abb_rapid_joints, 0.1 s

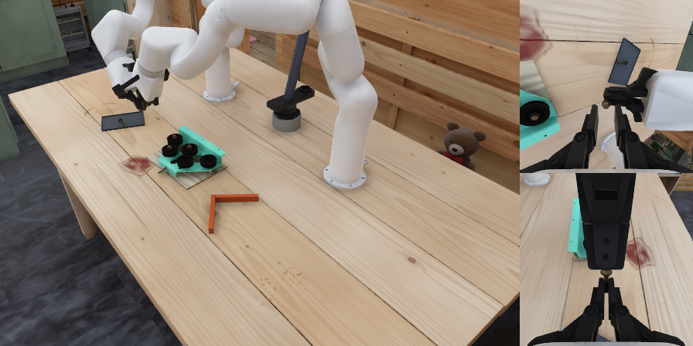R joints 6 0 -19 144 56 65 -141, 419 -246 126, 0 77 -64, 100 0 0, 5. L joints 29 22 25 110 26 26 29, 419 -192 172, -1 -54 -84, 0 -84 54, 23. Camera 890 962 810, -49 -61 -62, -78 62 0
T_ROB_R: MoveAbsJ [6.5,0.3,-18.8,143.7,55.9,64.9,-140.5], vmax, fine, tool0;
T_ROB_R: g_MoveTo 4.7;
T_ROB_L: MoveAbsJ [28.8,22.3,25.3,110.2,26.2,26.0,28.9], vmax, fine, tool0;
T_ROB_L: g_MoveTo 22.8;

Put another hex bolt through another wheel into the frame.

T_ROB_R: g_MoveTo 0.0;
T_ROB_L: MoveAbsJ [29.6,24.4,25.0,109.3,25.5,24.7,29.2], vmax, fine, tool0;
